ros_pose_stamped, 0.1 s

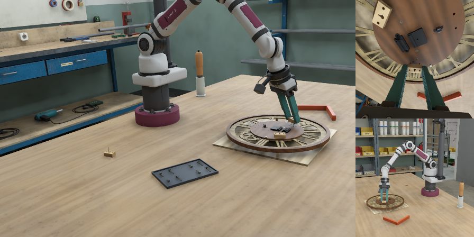R 483 125 59, 16 33 -93, -90 43 0, 30. Camera 939 -892 428, -65 69 -31, 74 67 -6
pose: {position: {x: 0.4828, y: 0.1248, z: 0.0593}, orientation: {x: -0.523, y: 0.832, z: 0.098, w: 0.157}}
gripper: {position: 0.0304}

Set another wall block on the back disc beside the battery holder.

pose: {position: {x: 0.4840, y: 0.1256, z: 0.0560}, orientation: {x: -0.523, y: 0.832, z: 0.098, w: 0.157}}
gripper: {position: 0.0000}
